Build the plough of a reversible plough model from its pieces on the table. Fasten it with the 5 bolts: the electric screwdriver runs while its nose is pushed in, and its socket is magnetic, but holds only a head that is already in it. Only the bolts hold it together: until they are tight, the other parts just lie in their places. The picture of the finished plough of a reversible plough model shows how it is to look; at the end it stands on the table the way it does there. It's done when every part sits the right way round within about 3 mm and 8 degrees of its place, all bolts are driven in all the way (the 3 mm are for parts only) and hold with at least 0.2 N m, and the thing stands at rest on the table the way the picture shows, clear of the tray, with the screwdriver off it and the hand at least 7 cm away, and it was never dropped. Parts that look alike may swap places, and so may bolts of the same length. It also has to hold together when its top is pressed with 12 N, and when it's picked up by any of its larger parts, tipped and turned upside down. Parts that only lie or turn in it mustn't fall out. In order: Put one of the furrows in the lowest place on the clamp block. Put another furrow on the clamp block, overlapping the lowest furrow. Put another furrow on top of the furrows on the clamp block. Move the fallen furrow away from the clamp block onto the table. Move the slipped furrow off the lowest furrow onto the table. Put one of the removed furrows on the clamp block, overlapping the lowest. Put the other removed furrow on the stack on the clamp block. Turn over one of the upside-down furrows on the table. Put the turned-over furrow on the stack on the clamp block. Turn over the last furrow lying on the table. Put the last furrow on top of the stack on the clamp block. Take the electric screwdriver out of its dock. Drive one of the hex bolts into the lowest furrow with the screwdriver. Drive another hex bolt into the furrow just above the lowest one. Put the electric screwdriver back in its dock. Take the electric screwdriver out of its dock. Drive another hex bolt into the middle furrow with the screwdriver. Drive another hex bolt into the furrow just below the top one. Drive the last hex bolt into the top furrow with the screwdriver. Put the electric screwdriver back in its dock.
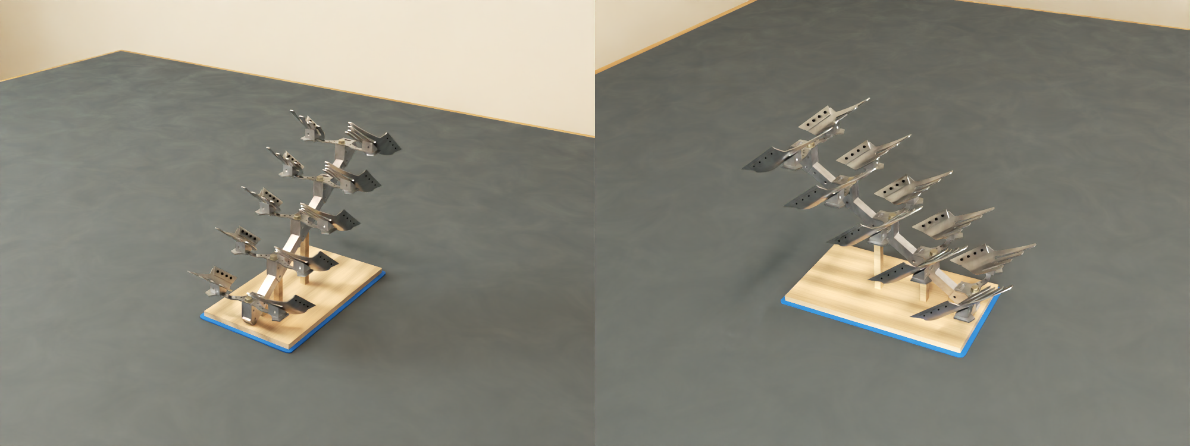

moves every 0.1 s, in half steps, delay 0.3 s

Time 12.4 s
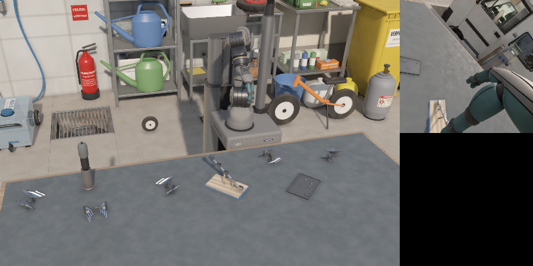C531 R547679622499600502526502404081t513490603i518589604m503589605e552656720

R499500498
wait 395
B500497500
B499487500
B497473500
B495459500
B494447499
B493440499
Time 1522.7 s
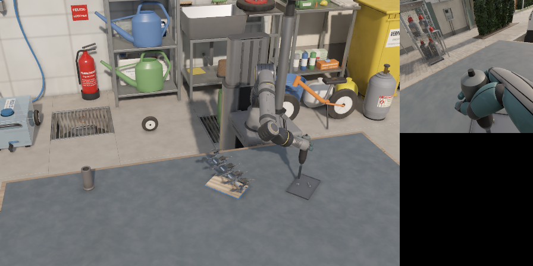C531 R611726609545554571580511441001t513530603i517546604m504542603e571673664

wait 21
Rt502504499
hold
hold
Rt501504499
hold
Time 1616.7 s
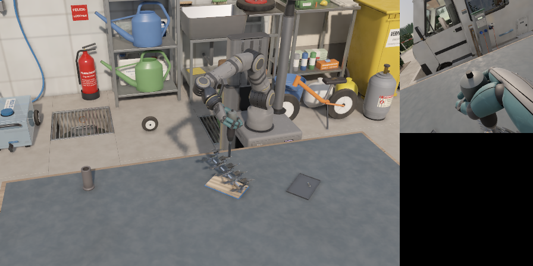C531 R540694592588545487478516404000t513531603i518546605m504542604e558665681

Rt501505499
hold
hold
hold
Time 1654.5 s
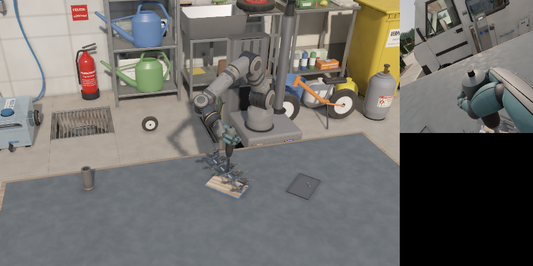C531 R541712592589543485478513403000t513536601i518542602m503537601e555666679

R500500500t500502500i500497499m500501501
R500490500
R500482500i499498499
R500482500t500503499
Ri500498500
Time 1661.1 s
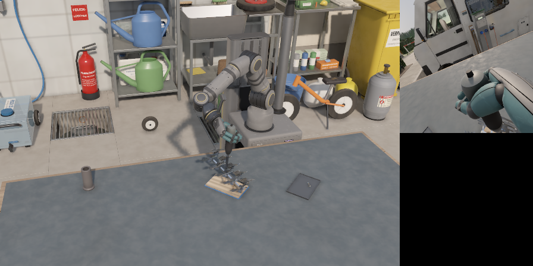C531 R541709592589543486478513403000t513531603i518546604m504542604e556666680

Rt501503499
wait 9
R501496498
R503492497
R505484496
R507474496
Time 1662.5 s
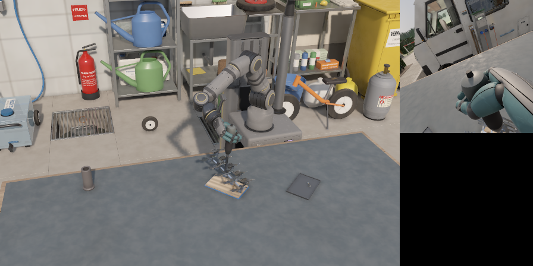C531 R541709592589543486478513403000t513532603i518545604m504542604e556666680

R509466493
R509464493
R509466493
R507470494
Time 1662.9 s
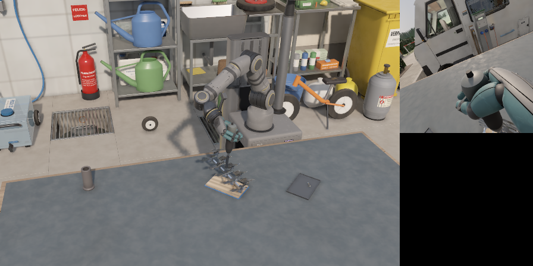C531 R541707591589543486478513403000t513532603i518545604m504542604e556665680

R505476496i500496499
hold
hold
hold
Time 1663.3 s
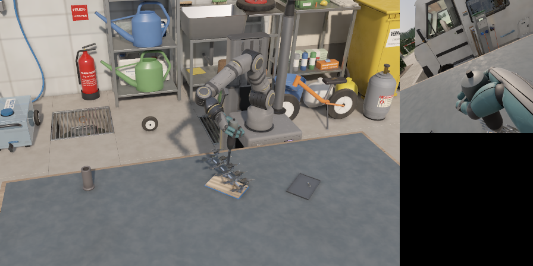C531 R543702590589543486478513403000t513532603i518545604m504542604e557665681

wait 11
Rt502503500
hold
Ri499496498
Rt501504499
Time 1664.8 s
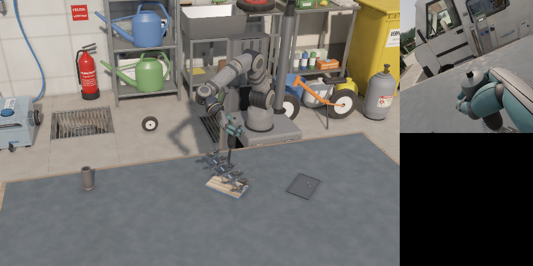C531 R543701590589543486478513403000t513532603i518545604m504542604e557665681

hold
hold
hold
Rt500503499
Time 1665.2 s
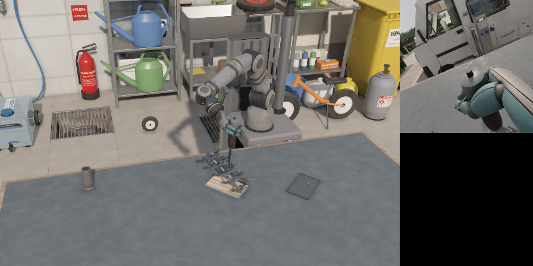C531 R543701590589543486478513403000t514532603i517544603m504542604e557665681

hold
hold
hold
hold
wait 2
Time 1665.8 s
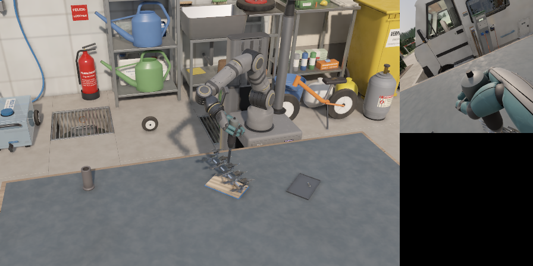C531 R543701590589543486478513403000t513532603i517544603m504542604e557665681

hold
hold
Rt500503500
hold
hold
Rt500504499
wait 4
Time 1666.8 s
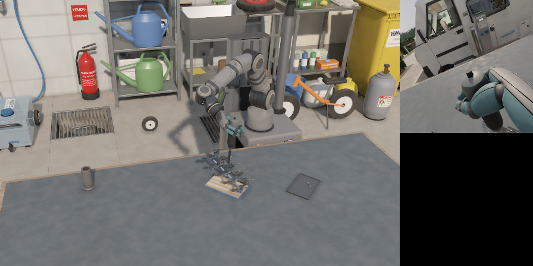C531 R543701590589543486478513403000t512531604i517544603m504542604e557665681

hold
hold
hold
hold
hold
Ri500498500
hold
hold
Rt501503499i500496499
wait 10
Rt502503500
hold
hold
Rt501504499
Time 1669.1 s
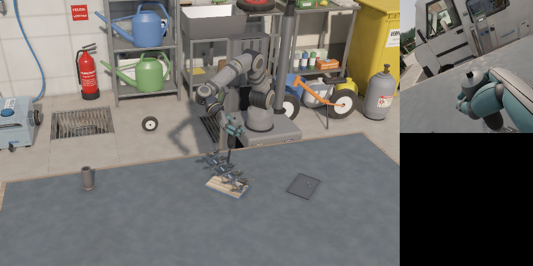C531 R543701590589543486478513403000t512532603i518545604m504542604e557665681

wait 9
Rt500503499
hold
hold
hold
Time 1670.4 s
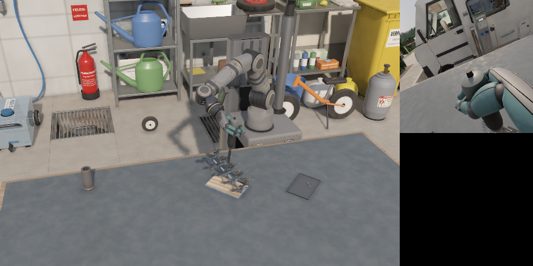C531 R543701590589543486478513403000t513532603i518545604m504542604e557665681

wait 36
Rt501503500
Ri500496498
hold
Rt501504499
hold
hold
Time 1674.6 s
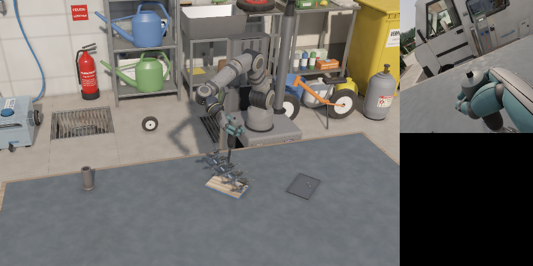C531 R543701590589543486478513403000t513531604i518544604m504542604e557665681

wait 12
Ri499498500
hold
hold
Ri500496499
hold
